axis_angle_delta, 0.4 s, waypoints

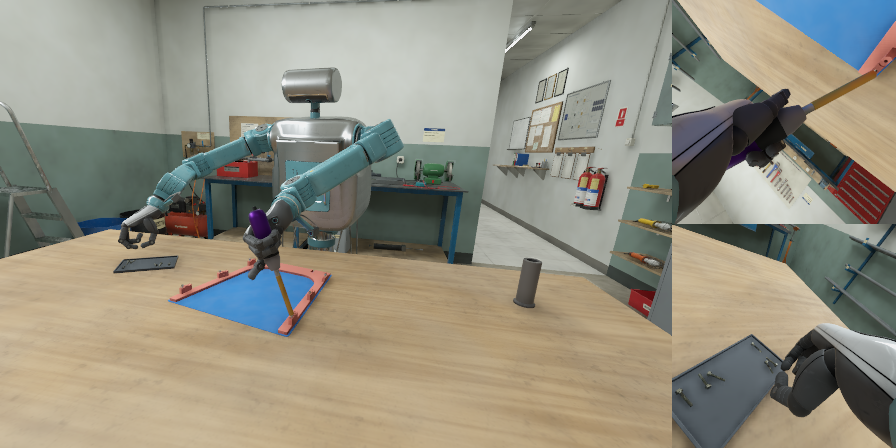R 635 -292 33, 16 24 -96, 85 -52 1, 0, tips 17 37 106, 18 57 108, 6 43 74. L 768 287 165, 70 69 -18, -62 71 33, 0, tips 65 -96 79, 21 -29 74, 5 -27 62. Base. Camera 1187 598 353, -89 -40 -24, -42 91 4

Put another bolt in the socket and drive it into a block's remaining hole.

right position: 0.0 0.0 0.0; thumb: 0.0 0.0 0.0; index: 0.0 0.0 0.0; middle: 0.0 0.0 0.0
left position: 0.0 1.1 1.4; rotation: -0.98 -0.20 -0.02 4.8; gripper: 0.0; thumb: -0.1 0.1 0.1; index: 0.1 -0.1 -0.7; middle: 0.0 -0.5 -0.4
base: 0.0 0.0 0.0
